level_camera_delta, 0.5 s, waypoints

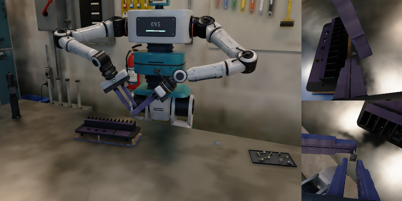R -89 385 1161, 51 86 5, -86 51 -1, 20. L -69 402 1127, -76 64 -5, 11 21 97, 0. Base. Camera 495, 0 29 96, 100 0 0

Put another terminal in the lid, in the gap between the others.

R500500500500500500480 L500500500500500500515 B500500500
